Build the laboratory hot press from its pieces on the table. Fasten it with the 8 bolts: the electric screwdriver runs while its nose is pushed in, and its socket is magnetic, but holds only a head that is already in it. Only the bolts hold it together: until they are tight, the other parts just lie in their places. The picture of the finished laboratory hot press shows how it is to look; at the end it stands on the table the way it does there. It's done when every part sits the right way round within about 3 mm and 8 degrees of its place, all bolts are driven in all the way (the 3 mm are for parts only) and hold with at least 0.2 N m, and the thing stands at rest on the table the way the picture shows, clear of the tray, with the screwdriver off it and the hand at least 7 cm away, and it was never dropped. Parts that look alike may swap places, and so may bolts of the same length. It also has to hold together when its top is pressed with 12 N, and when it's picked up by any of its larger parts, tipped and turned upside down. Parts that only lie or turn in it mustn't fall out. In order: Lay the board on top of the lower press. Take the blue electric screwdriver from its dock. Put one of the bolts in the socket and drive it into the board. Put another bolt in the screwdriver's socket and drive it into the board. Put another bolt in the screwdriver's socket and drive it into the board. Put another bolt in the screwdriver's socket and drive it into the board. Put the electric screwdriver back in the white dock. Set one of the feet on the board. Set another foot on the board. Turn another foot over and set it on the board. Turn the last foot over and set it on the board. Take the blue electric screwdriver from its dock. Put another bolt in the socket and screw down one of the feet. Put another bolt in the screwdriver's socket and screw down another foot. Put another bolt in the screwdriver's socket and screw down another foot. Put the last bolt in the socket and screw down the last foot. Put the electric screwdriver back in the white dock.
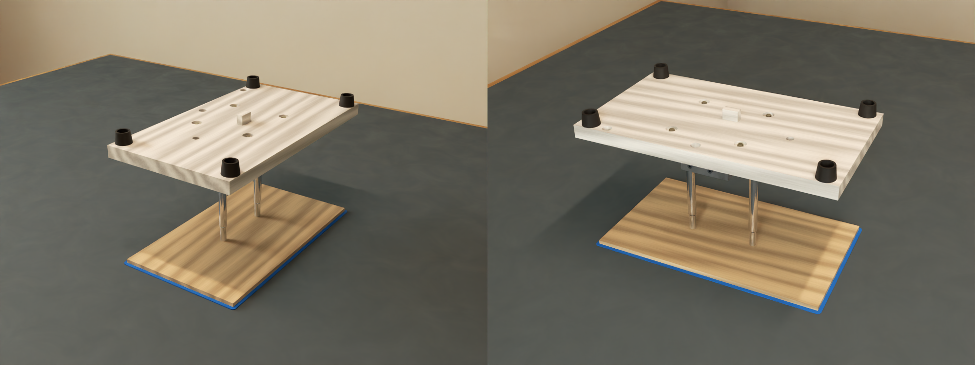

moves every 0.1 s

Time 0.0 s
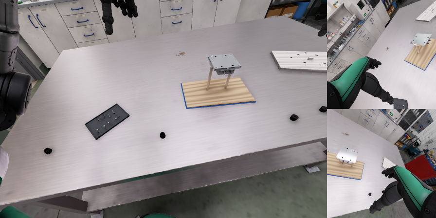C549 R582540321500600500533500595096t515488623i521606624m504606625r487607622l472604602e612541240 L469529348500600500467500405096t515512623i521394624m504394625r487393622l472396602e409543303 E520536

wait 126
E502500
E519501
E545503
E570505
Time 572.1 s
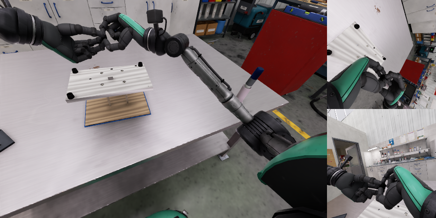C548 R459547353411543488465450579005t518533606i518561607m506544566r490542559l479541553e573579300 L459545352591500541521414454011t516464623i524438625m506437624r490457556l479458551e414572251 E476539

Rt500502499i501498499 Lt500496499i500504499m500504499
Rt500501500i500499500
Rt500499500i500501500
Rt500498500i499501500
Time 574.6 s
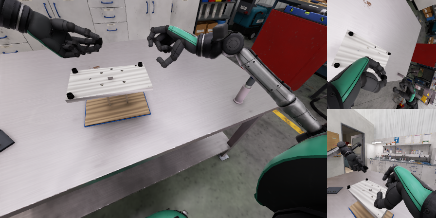C548 R497554349424564490448449568023t516521606i517573607m506544574r490540566l478539560e604568285 L456546350599513506514415450011t516465623i524439625m507439625r490457556l479458551e413559258 E476539

R525506489510497484500 L503504500503518505500
R523505490510498483500 L505504499503518504500e508475512
R522505491510498483500 L508505498504518504500
R521505491509498484500 L509505497506518504500
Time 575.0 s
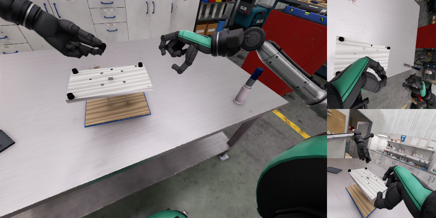C548 R508558345441581500434453559023t516521606i517573607m506544574r490540566l478539560e612561280 L458549348596519480505418443010t516465623i524439625m507439625r490457556l479458551e416549263 E476539

R520505491509499484500 L511506496506517504500
R519505491510499484500 L512506494507517504500
R518505491510498486500 L513506492508517504500
R517504492508498488500 L513506491509516503500
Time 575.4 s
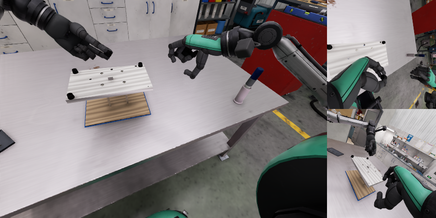C548 R517560342460591511424460552023t516521606i517573607m506544574r490540566l478539560e614560276 L463552345587528459493424435010t516465623i524439625m507439625r490457556l479458551e422544267 E476539

R515504493506499490500 L512505491509516503500
R511503495505499493500 L511506491510516503500e502496502
R505501497502499496500 L511506492511515503500
L510506494511515503500
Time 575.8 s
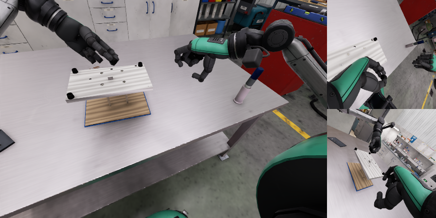C548 R522562340470594517419465548023t516521606i517573607m506544574r490540566l478539560e614562274 L467555341574539445480434428010t516465623i524439625m507439625r490457556l479458551e424543268 E476539

L510505496512514503500
L510505499513513503500
L510505501513513503500t500493498
L510505504514512504500
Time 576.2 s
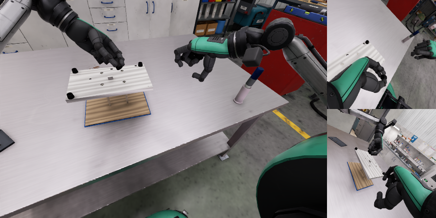C548 R522561340470594517419466548023t516521606i517573607m506544574r490540566l478539560e615562274 L471558340560552439467447422010t516464623i524439625m507439625r490457556l479458551e427542269 E476539

L510505506515511504500
L510505508515510504500e503492502
R500500500 L511505510516509505500
L511505511516508506500e500491501
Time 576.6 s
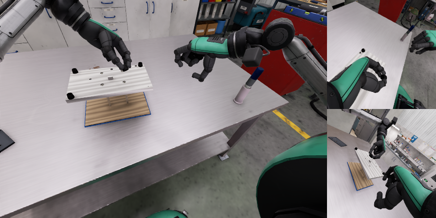C548 R522562340470594517419466548023t516521606i517573607m506544574r490540566l478539560e615562274 L475561344546569445458462418010t516464623i524439625m507439625r490457556l479458551e429540270 E476539

L513505510516507507500
L513506510516506508500
L514507508516505509500
L515508506516504509500
